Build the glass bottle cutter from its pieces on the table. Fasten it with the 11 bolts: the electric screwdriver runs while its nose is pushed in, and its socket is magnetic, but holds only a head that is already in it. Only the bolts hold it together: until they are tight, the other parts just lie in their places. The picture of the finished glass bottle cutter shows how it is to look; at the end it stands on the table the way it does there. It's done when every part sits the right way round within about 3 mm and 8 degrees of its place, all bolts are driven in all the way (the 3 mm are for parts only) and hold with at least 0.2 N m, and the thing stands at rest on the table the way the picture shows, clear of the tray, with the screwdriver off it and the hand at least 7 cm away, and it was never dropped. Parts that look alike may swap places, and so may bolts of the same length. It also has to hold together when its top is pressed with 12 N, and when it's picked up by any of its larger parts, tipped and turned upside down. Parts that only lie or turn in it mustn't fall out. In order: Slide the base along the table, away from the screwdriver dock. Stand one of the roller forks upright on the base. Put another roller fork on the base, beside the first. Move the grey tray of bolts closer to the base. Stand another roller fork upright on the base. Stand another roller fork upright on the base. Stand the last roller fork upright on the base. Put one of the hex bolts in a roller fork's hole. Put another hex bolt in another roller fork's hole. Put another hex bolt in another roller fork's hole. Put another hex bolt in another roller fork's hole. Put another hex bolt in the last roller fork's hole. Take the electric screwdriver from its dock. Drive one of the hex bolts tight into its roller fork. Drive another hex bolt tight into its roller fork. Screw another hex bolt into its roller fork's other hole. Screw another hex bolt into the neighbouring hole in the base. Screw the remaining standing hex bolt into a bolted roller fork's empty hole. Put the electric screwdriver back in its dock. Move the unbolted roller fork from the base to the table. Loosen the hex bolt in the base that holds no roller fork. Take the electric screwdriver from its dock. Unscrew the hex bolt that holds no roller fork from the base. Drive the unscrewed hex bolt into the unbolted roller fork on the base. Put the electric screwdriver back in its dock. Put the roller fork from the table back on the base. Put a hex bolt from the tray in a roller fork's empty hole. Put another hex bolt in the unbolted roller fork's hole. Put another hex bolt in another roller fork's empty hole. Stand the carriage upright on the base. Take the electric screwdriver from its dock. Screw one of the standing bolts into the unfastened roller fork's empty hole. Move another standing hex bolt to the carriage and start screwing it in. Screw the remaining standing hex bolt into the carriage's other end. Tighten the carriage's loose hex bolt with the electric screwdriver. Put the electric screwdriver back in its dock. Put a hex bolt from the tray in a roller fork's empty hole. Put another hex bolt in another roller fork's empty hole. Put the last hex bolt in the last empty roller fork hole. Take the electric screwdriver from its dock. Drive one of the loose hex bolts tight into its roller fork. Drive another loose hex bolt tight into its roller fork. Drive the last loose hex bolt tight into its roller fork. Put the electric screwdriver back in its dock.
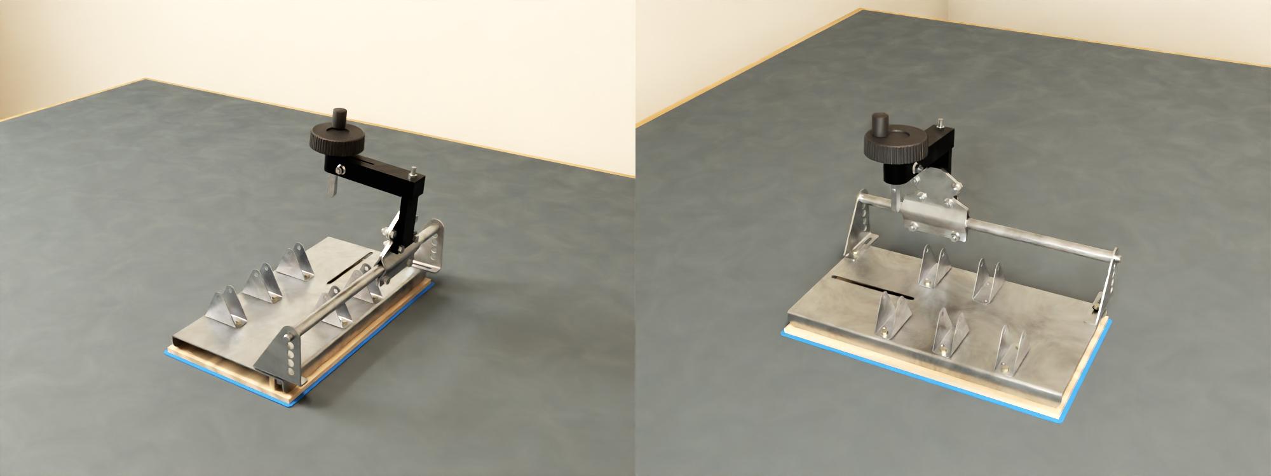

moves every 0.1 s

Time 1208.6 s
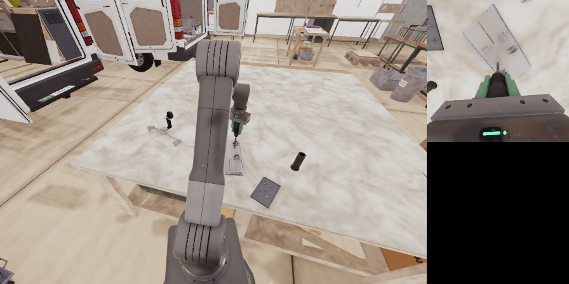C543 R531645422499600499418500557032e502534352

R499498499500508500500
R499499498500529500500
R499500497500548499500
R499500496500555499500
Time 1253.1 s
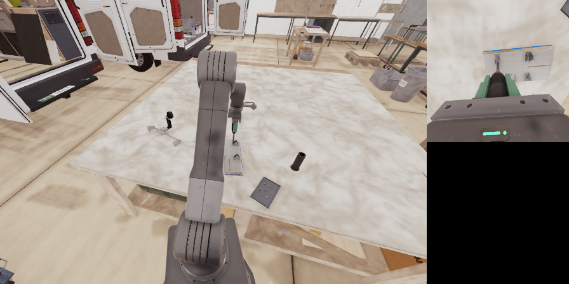C543 R530649435502600500495500400032e502541361

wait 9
R499500499
R500501499
R500503499
R500504499
hold
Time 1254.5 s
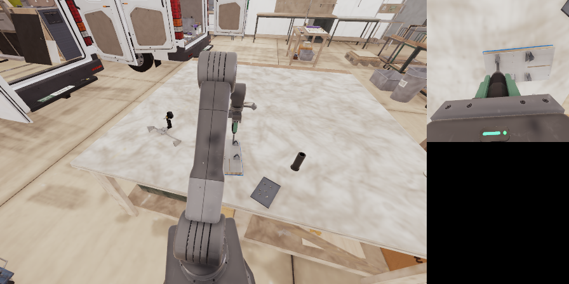C543 R530649435501600500495500400032e502542361

R500503499
hold
hold
hold
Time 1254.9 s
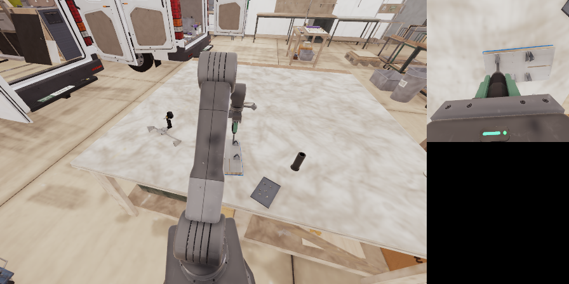C543 R531650435501600500495500400032e502542361

hold
hold
hold
hold
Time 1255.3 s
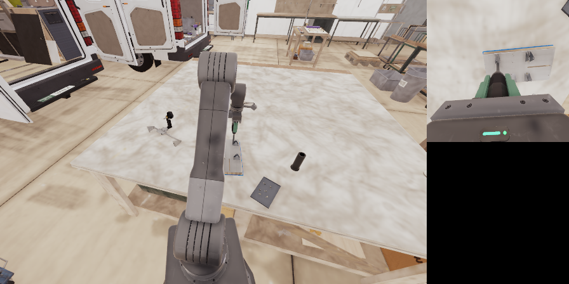C543 R531650435501600500495500400032e502542361

R499503499
hold
hold
R500503499
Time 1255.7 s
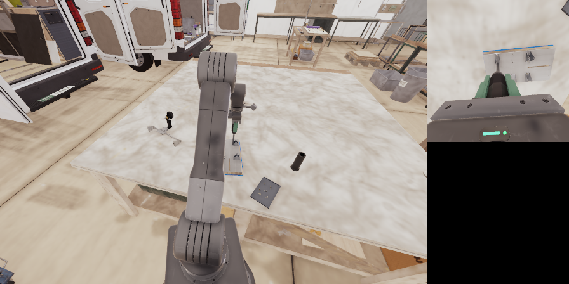C543 R530650435501600499495500400032e502542362

hold
hold
hold
hold
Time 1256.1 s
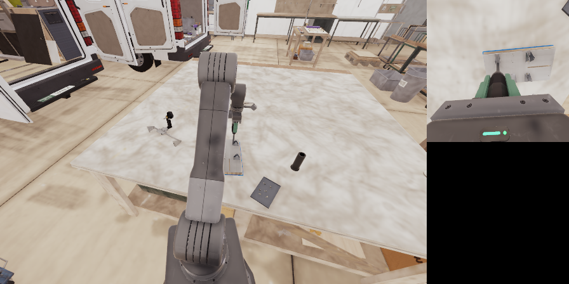C543 R531650435501600499495499400032e502542362

R499503498
hold
hold
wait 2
R500501499
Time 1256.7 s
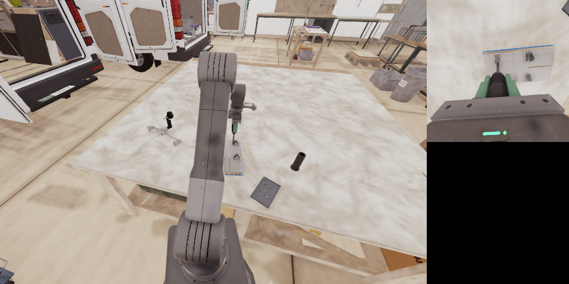C543 R530650435501600500495500400032e502542362

R499499499
R499499499
hold
hold
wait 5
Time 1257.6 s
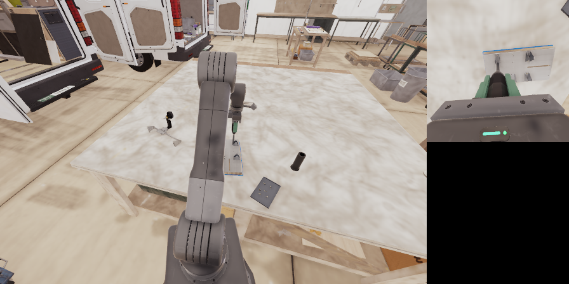C543 R530649435501600499495500400032e502542361

hold
hold
hold
hold
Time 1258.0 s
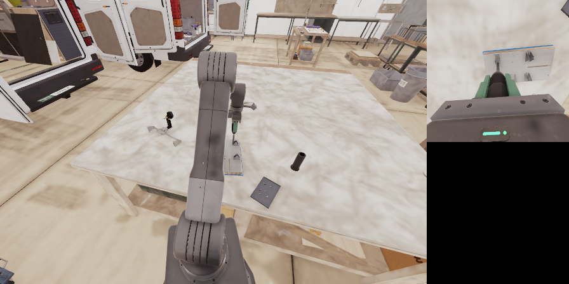C543 R530649435501600499495500400032e502542361

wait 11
R500500499
hold
R500499499
R499498499
R499497498
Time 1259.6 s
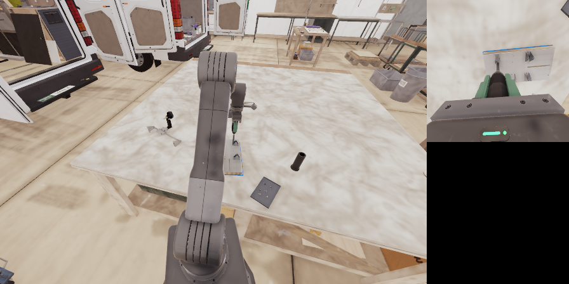C543 R531649435501600499495499400032e502542361

R500494498
R500491499
R500489499
R499490499
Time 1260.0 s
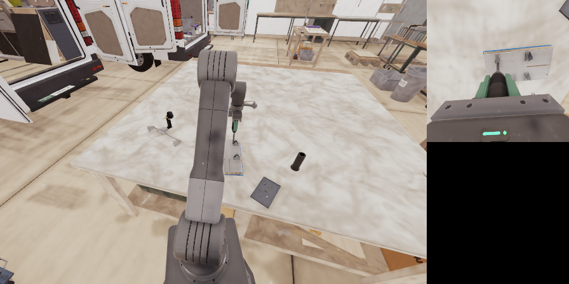C543 R531647434501600499495500400032e502541360

R499489499
R499484500
R499475500
R499465500
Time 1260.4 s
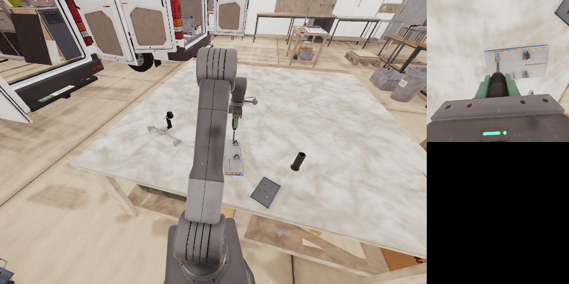C543 R530641435501600499495500400032e502539358

R500455500
R500449501
R500448500
R503452497
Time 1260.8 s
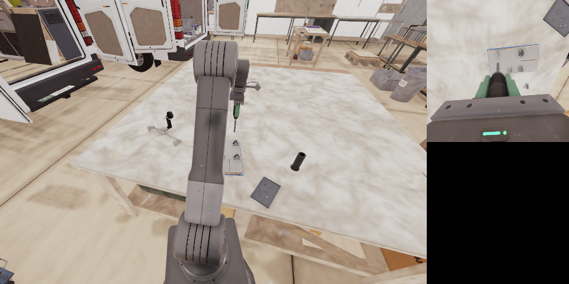C543 R531623435501600500495500400032e501534352

R514461492
R526472486
R537485481
R544494478
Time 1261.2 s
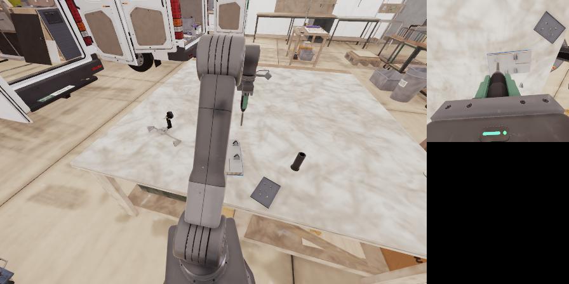C543 R538609431501600500495500400032e505530347

R547498475
R548497474
R547497475
R546498476
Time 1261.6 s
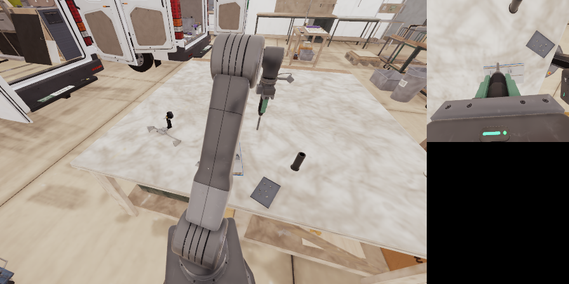C543 R561608420501600500494500400032e513530343

R545498475
R546497474
R547497474
R548498475
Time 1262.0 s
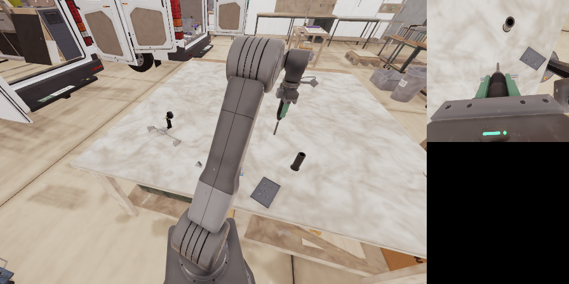C543 R581608409501600500495500400032e522531340

R547500474
R547500473
R548498475
R546500477
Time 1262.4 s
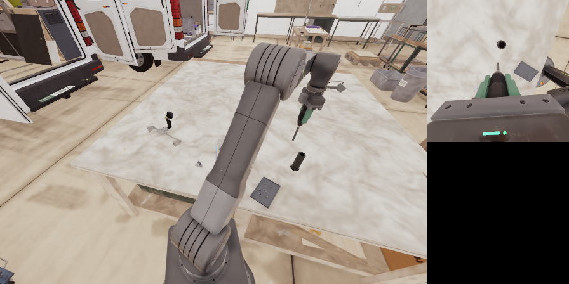C543 R602608399501600499495499400032e533534339

R538508481500500499500
R528516486
R516522491
R506524495
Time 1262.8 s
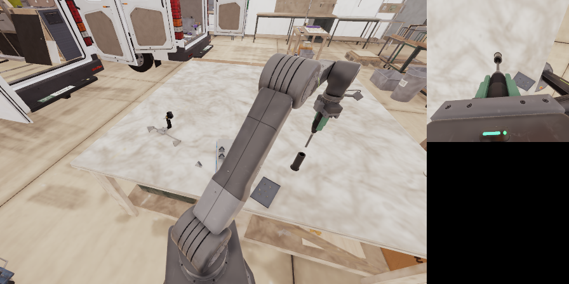C543 R614614393501600499495499400032e540539339

R500517498
R498508499
R498502499
hold
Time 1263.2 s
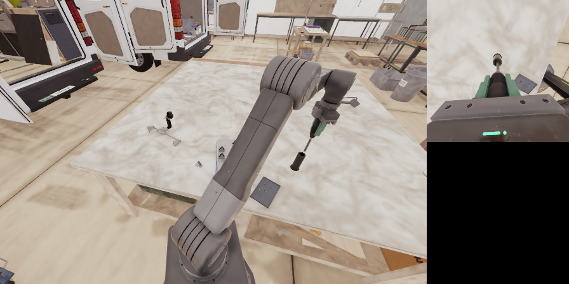C543 R615621393502600499495499400032e541540340

hold
hold
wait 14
R499500499
R498503499
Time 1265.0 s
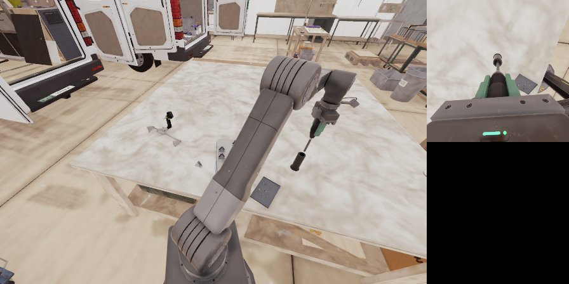C543 R615621393502600499495499400032e541540340

R497508500
R497512500
R497518499
R499521498
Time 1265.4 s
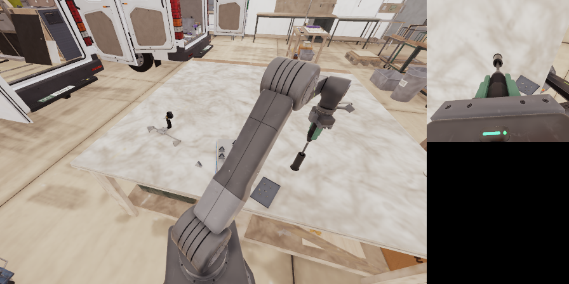C543 R614627393502600499495499400032e542541341

R499524498
R498526499
R498528499
R499529499
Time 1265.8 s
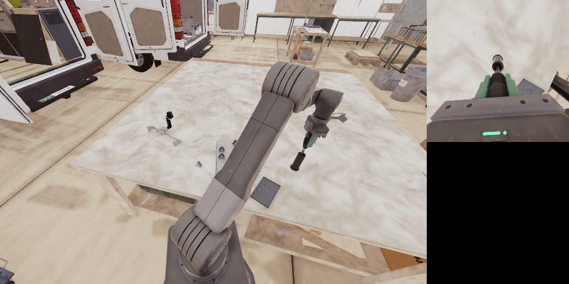C543 R614640393502600499495499400032e544544343

R500528499
R500526500
R499520499
R498514498
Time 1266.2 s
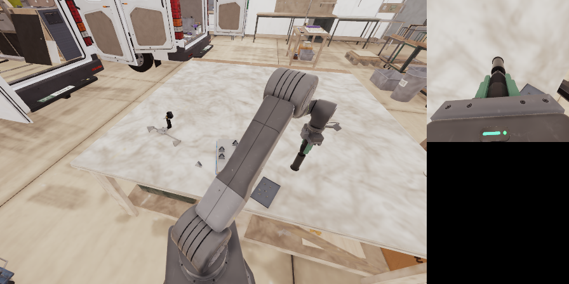C543 R614651393502600499495499400032e546548346

R499506498
R498503499
hold
hold
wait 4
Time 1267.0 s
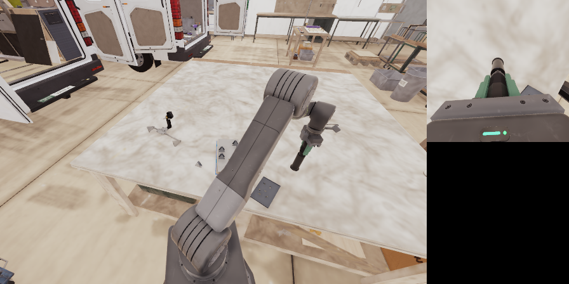C543 R614653393502600499495499400032e547549347

R497501500500500501518
hold
hold
hold
R500498499
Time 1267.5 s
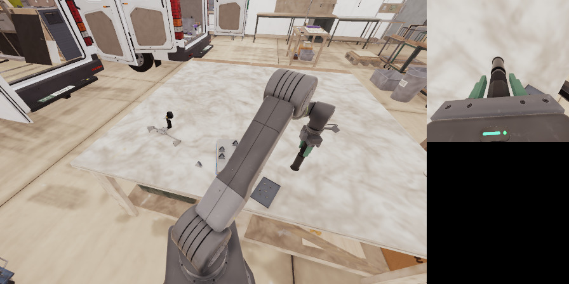C543 R614653393502600499495499400050e547549347

R500491498
R499482499
R498470499
R498461500
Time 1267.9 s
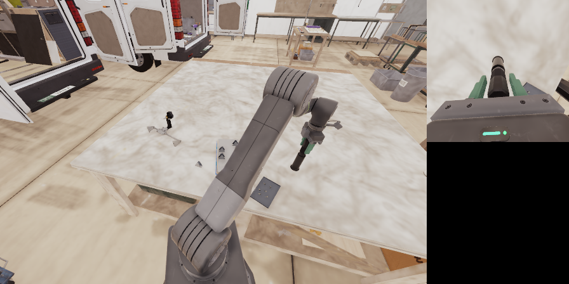C543 R614646393502600499495499400050e545546345

R499458500
R499460500
R499469499
R500478498
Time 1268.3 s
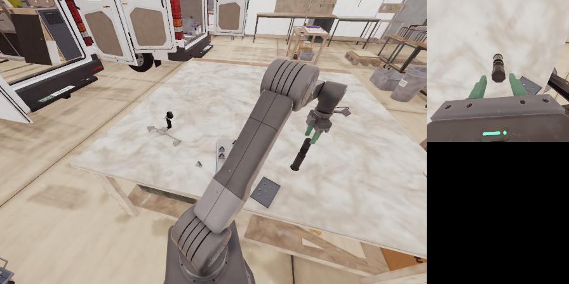C543 R614632394502600499495499400050e542542342

R500490498
hold
hold
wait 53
R498498499
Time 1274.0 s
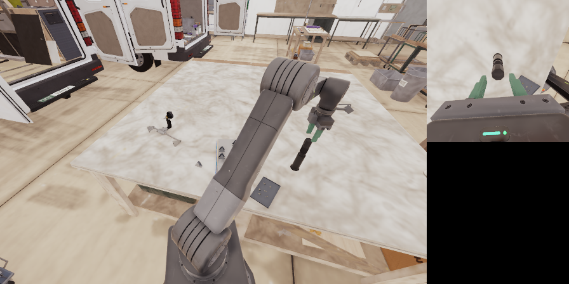C543 R614628393501600499495499400050e542541341

R496496498500500500484
R487496499500501500500
R477497500
R465499501501502500500
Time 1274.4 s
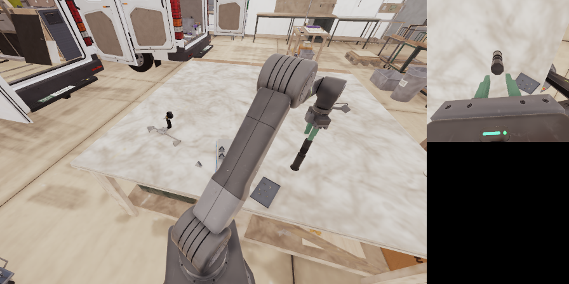C543 R610627393501600499494499400034e538538340

R456501502501503500500
R450504501500504500500
R447507498500504500500
R447508497500504500500
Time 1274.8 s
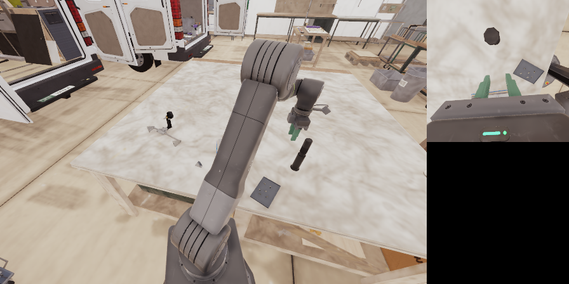C543 R589629394502600500489500401034e527530337

R449507498500504501500
R450509499500503501500
R450510499500503500500
R448512500500503500500
